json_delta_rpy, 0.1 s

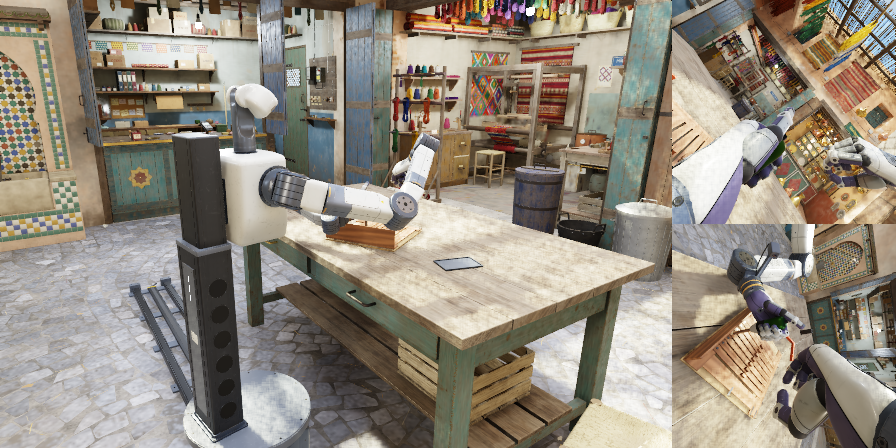R 658 -140 243, 47 17 -86, -34 94 0, 1, tips 17 35 106, 18 59 108, 6 43 74, -10 40 66, -21 39 60. L 602 -56 196, 63 -74 24, -72 -67 -19, 0, tips 67 -94 79, 21 -44 86, 5 -35 77, -11 -32 73, -28 -42 76. Base. Camera -670 -1299 609, 62 73 -28, 76 -64 -1

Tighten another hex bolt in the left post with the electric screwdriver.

{"right": {"grip": 0.01}, "left": {"position": {"x": 0.0, "y": -0.1, "z": -1.2}}}
